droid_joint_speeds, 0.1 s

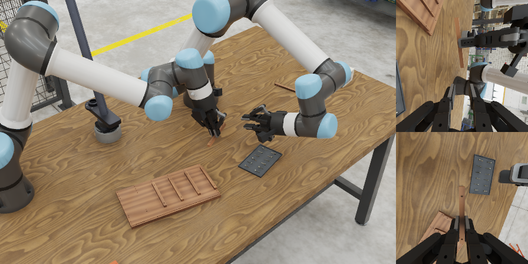R joints 50 25 93 133 93 121, 405 186 165, 21 18 -96, 92 30 26, 8. L joints -6 32 84 46 82 94, 464 292 178, -91 -24 -34, -32 -10 94, 26. Camera 1312 -627 1140, -60 49 -63, 65 76 -2

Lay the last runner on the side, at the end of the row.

[-0.19, -0.36, 0.30, -0.17, -0.16, -0.70, 1.00, -0.16, -0.42, 0.19, 0.22, 0.56, -0.65, 0.69]
